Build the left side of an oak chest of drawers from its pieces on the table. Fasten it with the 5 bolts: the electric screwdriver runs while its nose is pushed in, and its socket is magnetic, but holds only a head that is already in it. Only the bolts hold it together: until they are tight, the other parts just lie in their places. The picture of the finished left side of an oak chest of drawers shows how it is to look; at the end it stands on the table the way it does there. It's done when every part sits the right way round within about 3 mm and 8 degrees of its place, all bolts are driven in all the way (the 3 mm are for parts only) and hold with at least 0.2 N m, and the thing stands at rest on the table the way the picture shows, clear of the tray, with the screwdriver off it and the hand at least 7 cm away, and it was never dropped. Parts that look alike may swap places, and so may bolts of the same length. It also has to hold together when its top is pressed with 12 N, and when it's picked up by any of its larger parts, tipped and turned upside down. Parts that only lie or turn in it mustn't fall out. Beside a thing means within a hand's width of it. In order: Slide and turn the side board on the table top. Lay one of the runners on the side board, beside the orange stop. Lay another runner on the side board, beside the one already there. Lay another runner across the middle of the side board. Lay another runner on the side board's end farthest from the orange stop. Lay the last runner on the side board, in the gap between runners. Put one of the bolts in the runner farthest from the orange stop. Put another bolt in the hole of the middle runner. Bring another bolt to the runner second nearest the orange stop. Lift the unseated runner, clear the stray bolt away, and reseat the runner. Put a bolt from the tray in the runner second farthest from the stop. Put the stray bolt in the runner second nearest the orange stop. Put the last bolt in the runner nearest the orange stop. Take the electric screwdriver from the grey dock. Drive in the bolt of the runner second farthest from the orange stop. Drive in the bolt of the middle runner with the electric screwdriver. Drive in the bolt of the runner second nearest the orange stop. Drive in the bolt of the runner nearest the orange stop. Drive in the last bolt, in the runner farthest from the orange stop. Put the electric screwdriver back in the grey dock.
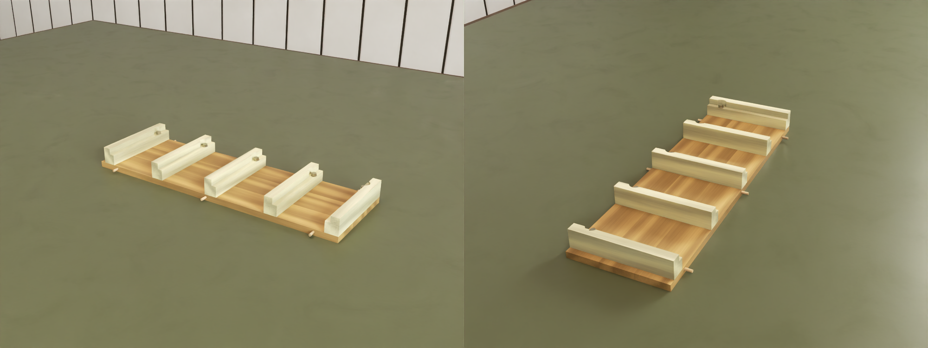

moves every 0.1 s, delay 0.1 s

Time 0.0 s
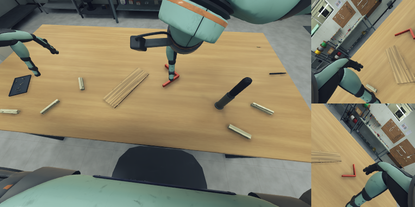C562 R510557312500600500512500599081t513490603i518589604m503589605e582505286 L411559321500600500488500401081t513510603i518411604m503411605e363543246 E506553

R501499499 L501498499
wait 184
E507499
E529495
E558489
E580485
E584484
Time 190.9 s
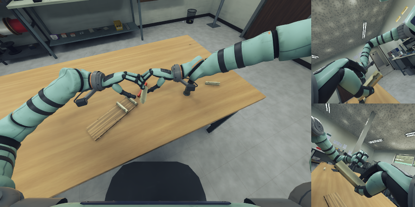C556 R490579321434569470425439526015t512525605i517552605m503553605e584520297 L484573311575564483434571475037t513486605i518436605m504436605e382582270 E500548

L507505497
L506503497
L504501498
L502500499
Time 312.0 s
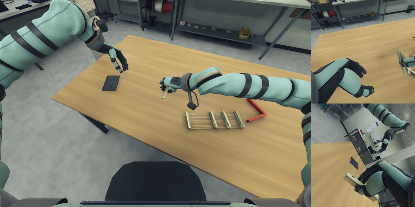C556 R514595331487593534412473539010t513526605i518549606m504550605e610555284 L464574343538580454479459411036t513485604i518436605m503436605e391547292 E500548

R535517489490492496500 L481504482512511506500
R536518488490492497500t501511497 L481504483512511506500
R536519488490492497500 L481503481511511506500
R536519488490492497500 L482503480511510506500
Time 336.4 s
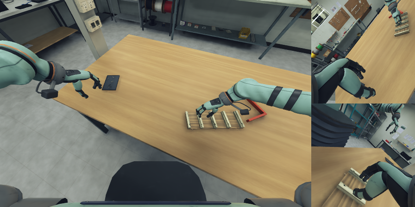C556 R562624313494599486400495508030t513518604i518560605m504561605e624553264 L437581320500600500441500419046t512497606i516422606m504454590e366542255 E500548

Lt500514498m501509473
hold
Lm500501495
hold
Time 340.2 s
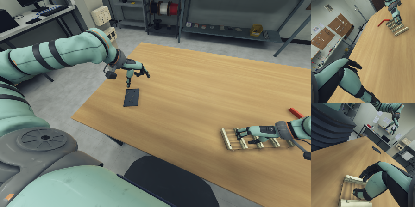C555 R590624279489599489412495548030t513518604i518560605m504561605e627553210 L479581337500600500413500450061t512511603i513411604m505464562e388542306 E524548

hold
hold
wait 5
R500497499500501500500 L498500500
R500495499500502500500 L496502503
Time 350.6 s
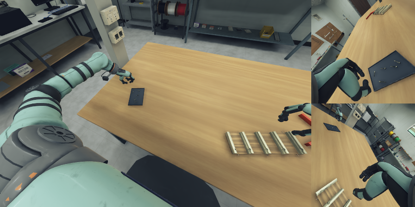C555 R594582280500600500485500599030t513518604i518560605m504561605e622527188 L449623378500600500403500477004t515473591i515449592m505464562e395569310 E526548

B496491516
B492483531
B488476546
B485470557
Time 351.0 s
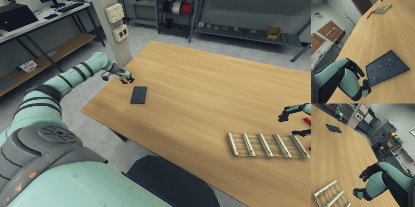C555 R594581280500600499485501599030t513518604i518560605m504561605e623526187 L449624377500600499403500477004t515473591i515449592m505464562e395569308 E526548

B484465564
R501499499 B484463567
B484464567
B485467561
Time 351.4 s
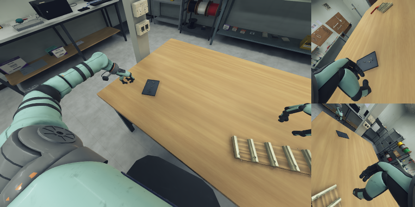C555 R595581280500600500485500599030t513518604i518560605m504561605e623527189 L449623378500600500403500477004t515473591i515449592m505464562e395569311 E526548

B487472552
B490479540
B493487525
B497495510
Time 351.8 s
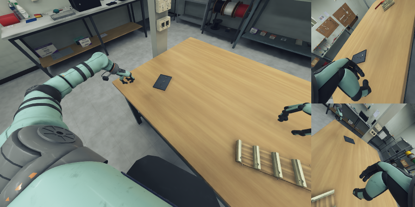C555 R594582281500600500485500599030t513518604i518560605m504561605e622527190 L449623379500600500403500477004t515473591i515449592m505464562e394570311 E526548

hold
hold
hold
hold
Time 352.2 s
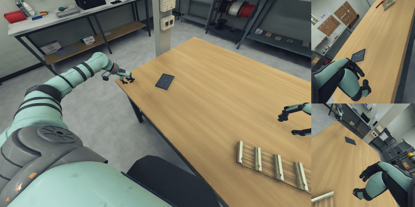C555 R594582280500600500485500599030t513518604i518560605m504561605e623527188 L449623378500600500403500477004t515473591i515449592m505464562e395569310 E526548

hold
hold
hold
hold
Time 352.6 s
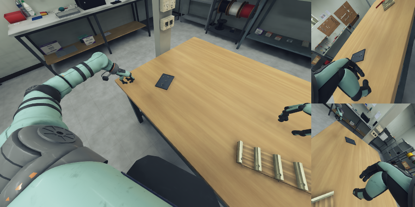C555 R594582280500600500485500599030t513518604i518560605m504561605e622527189 L449623378500600500403500477004t515473591i515449592m505464562e395569310 E526548

hold
hold
hold
hold
L501498499500499500500
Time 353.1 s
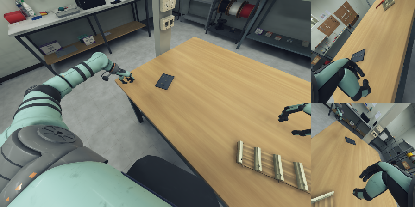C555 R594582280500600500485500599030t513518604i518560605m504561605e622527188 L449623378500600500403500477004t515473591i515449592m505464562e395569310 E526548

L502499500500498500500
L506499501500495499500
L511499502499491498500
L514500503499488497500
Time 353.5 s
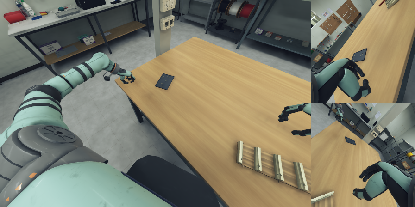C555 R594582280500600500485500599030t513518604i518560605m504561605e622527188 L451623379501600499404500471004t515473591i515449592m505464562e395569310 E526548

L516500504499485497500
L518500505499483497500
L518500505498483496500
L517501505498483496500
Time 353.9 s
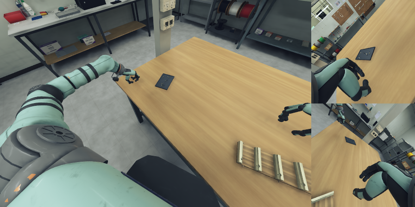C555 R594582280500600500485500599030t513518604i518560605m504561605e622527188 L459624381506600498414504450004t515473591i515449592m505464562e396570311 E526548

L518501505499483497500
L518500505499483497500
L517500505499483497500
L517500505499483497500
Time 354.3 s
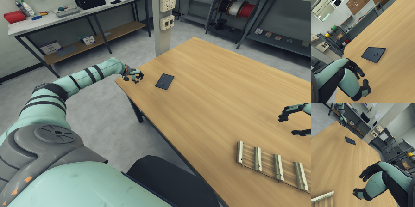C555 R594582280500600500485500599030t513518604i518560605m504561605e622527188 L467625383511599497430506429004t515473591i515449592m505464562e398571313 E526548

L518501505498483497500
L518501505498482496500
L517500504499482496500
L517500504499483497500
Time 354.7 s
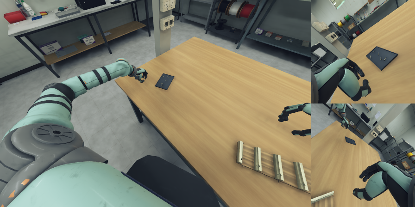C555 R594582280500600500485500599030t513518604i518560605m504561605e622527188 L475626386518598498452506412004t515473591i515449592m505464562e403573315 E526548

L518502504498483497500
L518502505499483497500
L518500505499483497500
L517500505499482496500
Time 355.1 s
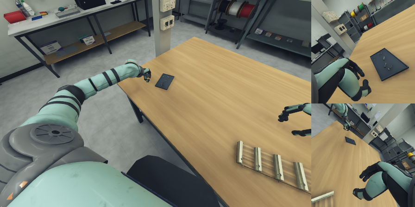C555 R594582280500600500485500599030t513518604i518560605m504561605e622527188 L483627388522597500477506403004t515473591i515449592m505464562e410578318 E526548

L517501505499482496500
L518501505499483497500
L518500505498483497500
L518500505498483497500
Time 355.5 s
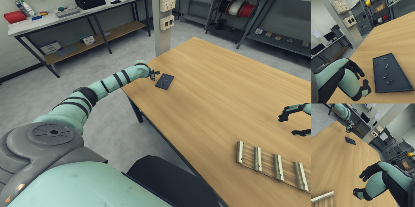C555 R594582280500600500485500599030t513518604i518560605m504561605e622527188 L492628391527596504504503400004t515473591i515449592m505464562e420584319 E526548

L519501505499483497500
L518501505499483497500
L518501504499483497500
L517501504499483497500
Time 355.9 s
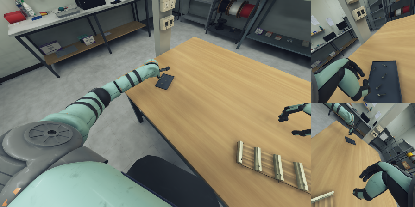C555 R594582280500600500485500599030t513518604i518560605m504561605e622527188 L501629394531595510533499406004t515473591i515449592m505464562e436589321 E526548

L515503504499484497500
L513505503499487498500e527498503
L509508502499491499500
L505510501500494499500
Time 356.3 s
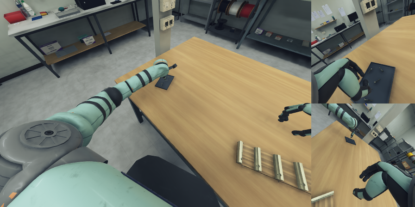C555 R594582280500600500485500599030t513518604i518560605m504561605e622527188 L507632396531594514550496413004t515473591i515449592m505464562e445589322 E526548

L502508500
L500505499
L498501499500500500500
hold
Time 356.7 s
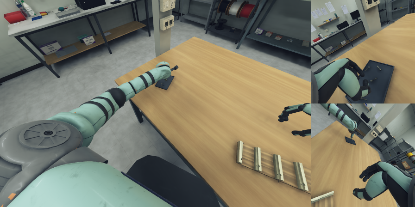C555 R594582280500600500485500599030t513518604i518560605m504561605e622527188 L508635396531594515553496415004t515473591i515449592m505464562e449590321 E526548

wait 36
L500499499
L500500500
L501501501500501500500
L503504503500502500500
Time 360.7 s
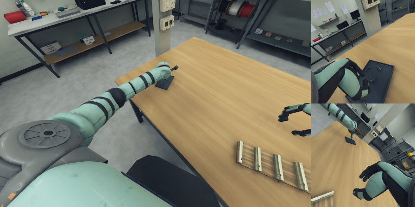C555 R594582280500600500485500599030t513518604i518560605m504561605e622527188 L508636396531594515553496415004t515473591i515449592m505464562e449590321 E526548

L504509504500503500500
L505511504500504500500
L504510504500504500500
L502508503
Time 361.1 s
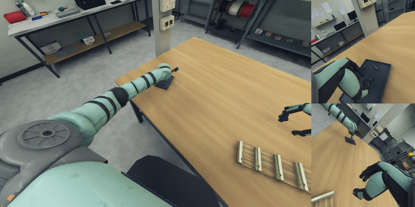C555 R594582280500600500485500599030t513518604i518560605m504561605e622527188 L510640398532594513549495413004t515473591i515449592m505464562e452589321 E526548

L500507500
L499504499
L499501499
hold
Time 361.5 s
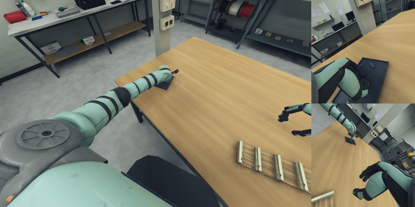C555 R594582280500600500485500599030t513518604i518560605m504561605e622527188 L511644399532594512548495412004t515473591i515449592m505464562e455589321 E526548

L499499499
hold
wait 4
L499499499
hold
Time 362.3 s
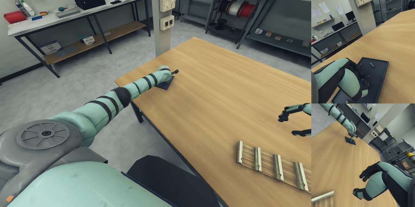C555 R594582280500600500485500599030t513518604i518560605m504561605e622527188 L511644399532594512548495412004t515473591i515449592m505464562e455589321 E526548

hold
L499499499
hold
hold
L499499499
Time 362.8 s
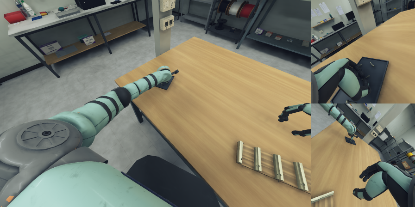C555 R594582280500600500485500599030t513518604i518560605m504561605e622527188 L511644399532594512548495412004t515473591i515449592m505464562e455589321 E526548

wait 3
L499499499t500496500i500502500
Lt500494500i500505500
L499500499
Lt500496500i501505500
L499499499t500497500i501504500
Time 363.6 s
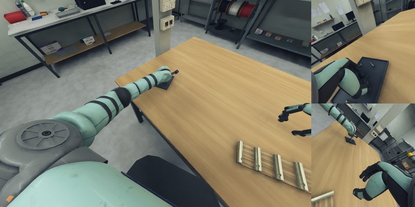C555 R594582280500600500485500599030t513518604i518560605m504561605e622527188 L511645399532594513548495412000t515468591i515453591m505464562e455589321 E526548

Li501504500
Lt500501500i500501500
Lt500499498i500502498m500500499
Lt500498498i500502498m500500497
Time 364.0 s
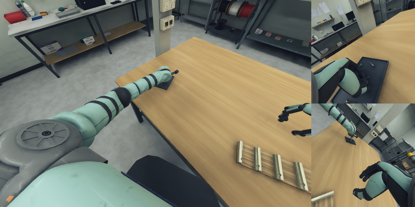C555 R594582280500600500485500599030t513518604i518560605m504561605e622527188 L511644399532594512548495412000t515466591i516455592m505464562e455589321 E526548

Lt500496498i500503498e515519484
Lm500500497
Lm500500497
L499498499501500500500
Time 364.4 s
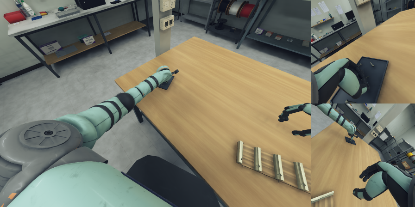C555 R594582280500600500485500599030t513518604i518560605m504561605e622527188 L511644399532594512548495412000t515466590i516456591m506464559e458594317 E526548

L499497500m500500497
L499495500
L498492498m500500498
L496489496m500499498
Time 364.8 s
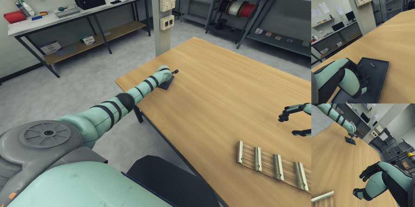C555 R594582280500600500485500599030t513518604i518560605m504561605e622527188 L511644399532594513548496412000t514466590i516456591m506464556e458594317 E526548

L494486495
L492485494
L492486493
L494490495
